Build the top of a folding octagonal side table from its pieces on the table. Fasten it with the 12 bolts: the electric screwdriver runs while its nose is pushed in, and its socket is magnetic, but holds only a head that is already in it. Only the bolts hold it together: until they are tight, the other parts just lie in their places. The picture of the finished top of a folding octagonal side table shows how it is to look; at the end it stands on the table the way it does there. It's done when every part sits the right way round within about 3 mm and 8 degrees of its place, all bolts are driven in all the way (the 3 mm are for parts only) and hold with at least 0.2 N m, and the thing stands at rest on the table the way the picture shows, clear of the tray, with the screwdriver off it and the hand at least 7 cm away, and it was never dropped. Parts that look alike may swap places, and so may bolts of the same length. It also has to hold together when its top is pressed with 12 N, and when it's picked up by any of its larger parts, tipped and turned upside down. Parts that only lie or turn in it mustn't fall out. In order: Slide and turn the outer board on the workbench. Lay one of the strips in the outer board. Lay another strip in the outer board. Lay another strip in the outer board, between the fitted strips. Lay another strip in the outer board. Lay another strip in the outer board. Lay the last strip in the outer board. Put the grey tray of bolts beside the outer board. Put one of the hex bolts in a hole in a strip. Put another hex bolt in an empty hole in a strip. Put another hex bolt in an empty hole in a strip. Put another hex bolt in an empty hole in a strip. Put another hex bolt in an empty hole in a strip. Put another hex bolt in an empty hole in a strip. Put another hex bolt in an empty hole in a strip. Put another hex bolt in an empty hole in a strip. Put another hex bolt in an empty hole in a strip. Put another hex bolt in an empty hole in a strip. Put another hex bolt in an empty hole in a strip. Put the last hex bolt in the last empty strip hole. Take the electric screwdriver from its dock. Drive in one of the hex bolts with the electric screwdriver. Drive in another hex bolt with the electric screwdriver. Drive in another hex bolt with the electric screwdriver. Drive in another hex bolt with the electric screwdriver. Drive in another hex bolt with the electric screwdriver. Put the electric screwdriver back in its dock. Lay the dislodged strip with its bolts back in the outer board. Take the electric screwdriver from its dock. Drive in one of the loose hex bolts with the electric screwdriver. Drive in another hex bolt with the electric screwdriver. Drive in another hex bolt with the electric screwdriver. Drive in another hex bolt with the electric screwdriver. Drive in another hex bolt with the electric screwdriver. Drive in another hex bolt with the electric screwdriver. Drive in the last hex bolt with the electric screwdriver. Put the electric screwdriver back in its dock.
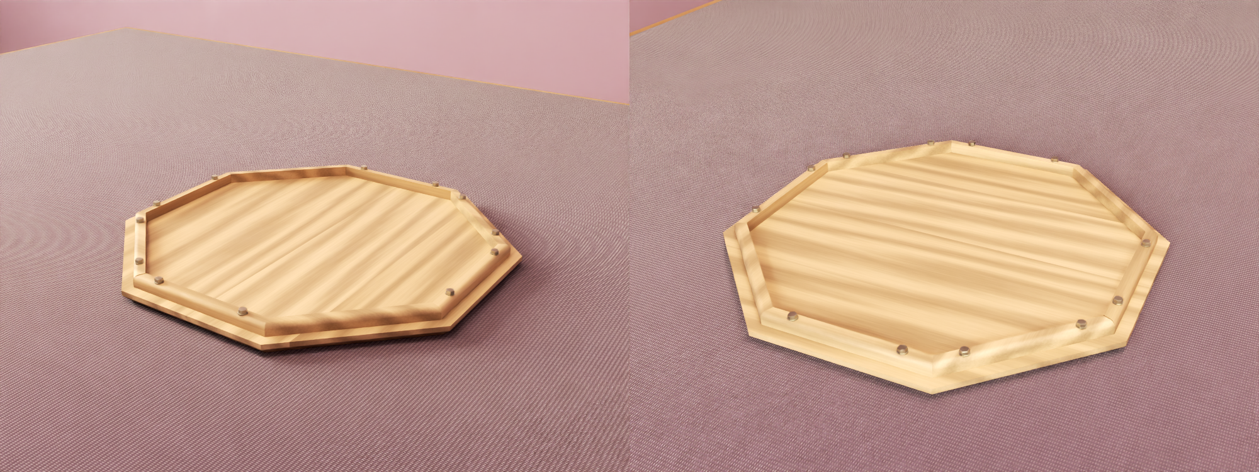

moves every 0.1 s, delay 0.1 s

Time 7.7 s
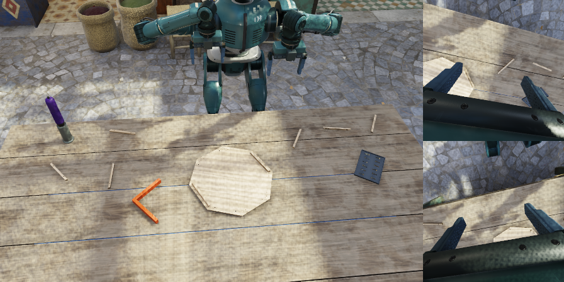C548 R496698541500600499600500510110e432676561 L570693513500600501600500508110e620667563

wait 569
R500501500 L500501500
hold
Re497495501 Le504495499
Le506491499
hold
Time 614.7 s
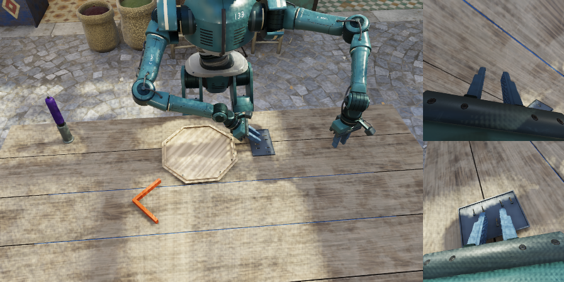C548 R552755485576565498499499400023e436699493 L624740465499600499409499458030e634656533

R500503500
hold
R500500500
hold
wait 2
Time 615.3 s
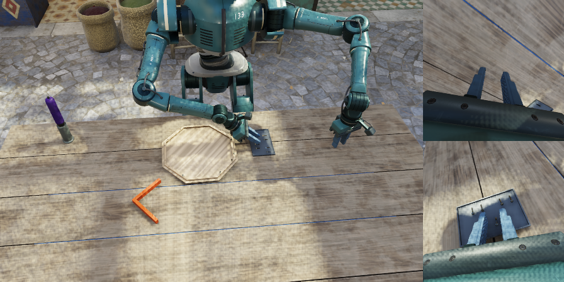C548 R552756485576565498498499400023e436700493 L625740465499600499409499458030e634656533

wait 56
R500501500500500500487
R499505500
R498510500500501500500
R498512500
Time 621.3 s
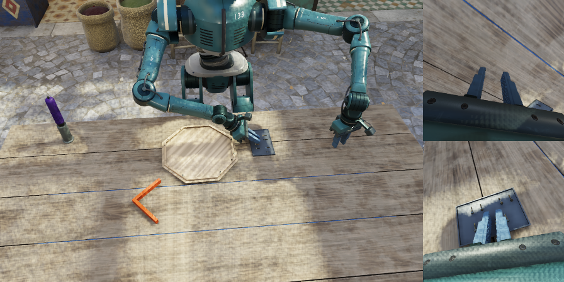C548 R551758485576565498498499400010e436701494 L625740465499600499409499458030e634656533

R498511500
R499509500
R500507500
hold
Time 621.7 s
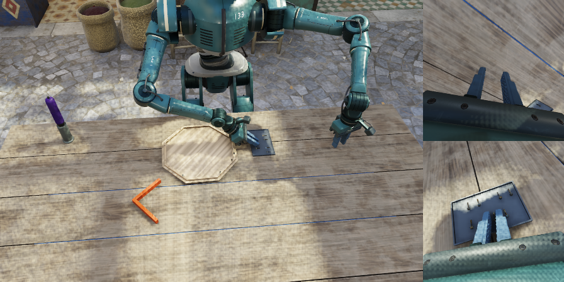C548 R551762485576565497497499400010e437702494 L624740465499600499409499458030e634656533

hold
R500501500500500500489
hold
hold
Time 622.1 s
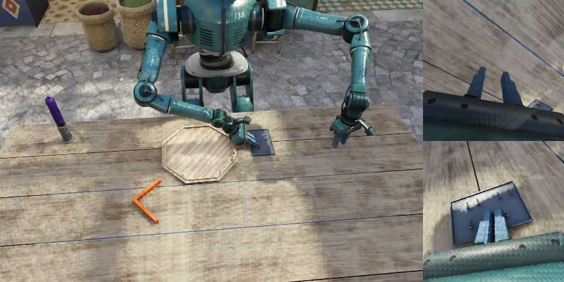C548 R551762485577564497498499400006e437703495 L624740465499600499409499458030e634656533

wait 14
R500500500
R499496500
R498491500500500501500
R490484500501500505500
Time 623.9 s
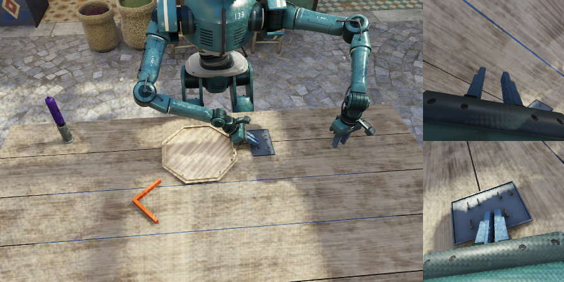C548 R551760485576565497497499400006e436702494 L624740465499600499409499458030e634656533

R478482499502501510500e488478491
R463486498502501516500
R451493498503501521500
R444496497504500524500
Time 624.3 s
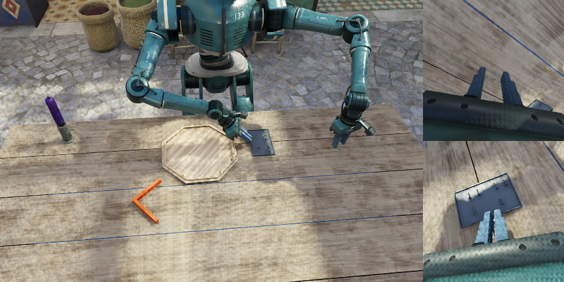C548 R537755484561579498496501400006e429692491 L625740465499600499409499458030e634656533

R442496497504501525500e485466494
R442497496503501525500
R442498496503501525500
R441499497503501526500
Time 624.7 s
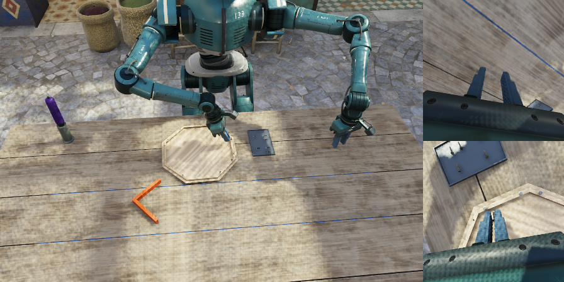C548 R509754482526597502493504400006e423679490 L625740465499600499409499458030e634656533

R440499497503501526500
R440499497503501526500e495480498
R440498496503501526500
R441496495502501526500
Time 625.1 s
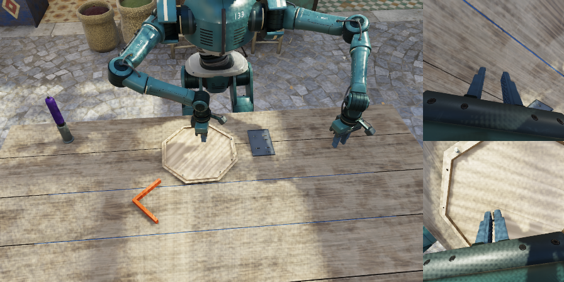C548 R487754481494600505490504401006e420672489 L624740465499600499409499458030e634657533

R441494495502502526500
R442493496502502525500
R445493496501501524500
R453499497501500521500
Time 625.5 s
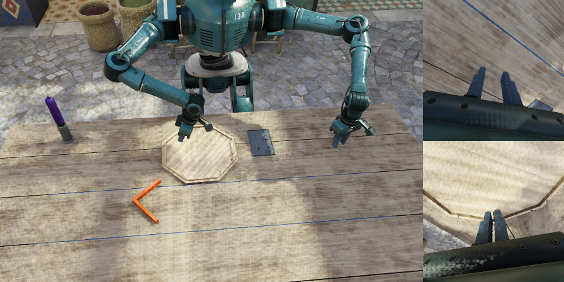C548 R461751479457590507487502401006e418667490 L625740465499600499409499458030e634657533

R463506498501501517500e504499498
R479512499501501510500 L500500500
R493514500500500504500
R499512501
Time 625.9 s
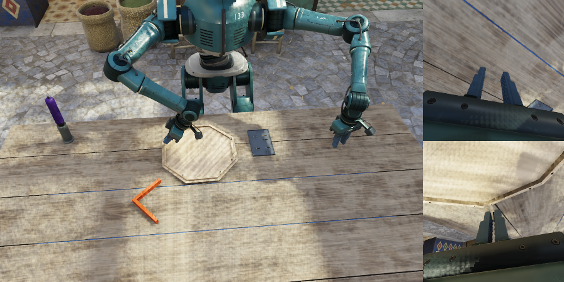C548 R453756479446584509486501401006e420668489 L625740465499600499409499458030e634656533

R500508500
hold
hold
hold
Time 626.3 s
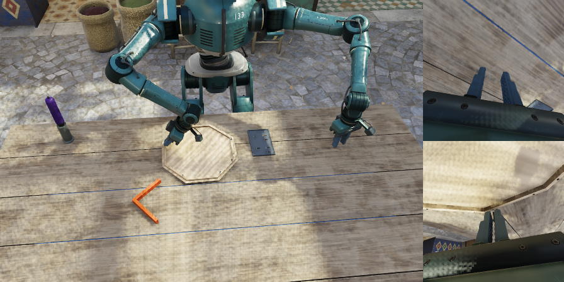C548 R453757479447584508486501401006e420669489 L625740465499600499409499458030e634656533

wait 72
R500501500
R499503500
R499504500
hold
R500502500
